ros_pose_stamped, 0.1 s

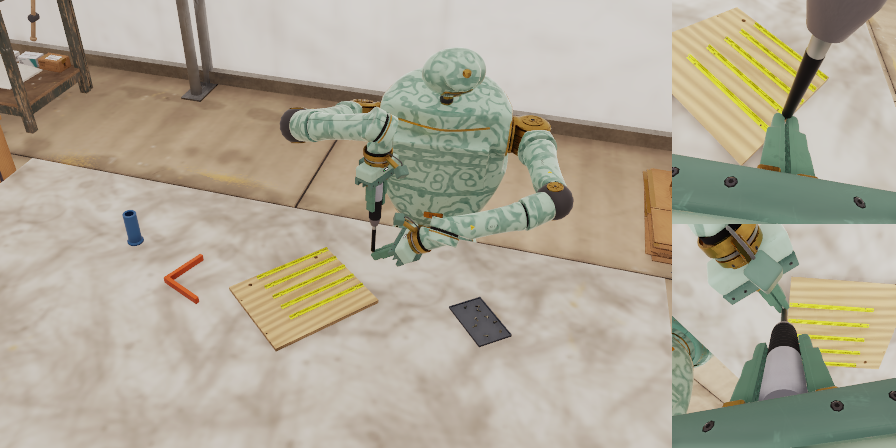R 536 -129 289, 1 0 -100, 89 -46 1, 31. L 539 -118 128, -15 -78 -61, -98 19 -1, 2. Base. Camera 1832 58 1240, -77 -17 -61, -22 98 0
right_pose: {position: {x: 0.5360, y: -0.1288, z: 0.2893}, orientation: {x: 0.854, y: 0.521, z: 0.005, w: 0.002}}
right_gripper: {position: 0.0309}
left_pose: {position: {x: 0.5392, y: -0.1175, z: 0.1282}, orientation: {x: 0.568, y: -0.693, z: 0.284, w: 0.341}}
left_gripper: {position: 0.0019}
base: {forward: 0.0000, left: 0.0000, turn_left: 0.000}

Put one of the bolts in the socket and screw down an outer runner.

right_pose: {position: {x: 0.5363, y: -0.1298, z: 0.2906}, orientation: {x: 0.767, y: 0.641, z: 0.004, w: -0.002}}
right_gripper: {position: 0.0207}
left_pose: {position: {x: 0.5392, y: -0.1176, z: 0.1286}, orientation: {x: 0.568, y: -0.693, z: 0.285, w: 0.342}}
left_gripper: {position: 0.0000}
base: {forward: 0.0000, left: 0.0001, turn_left: 0.000}
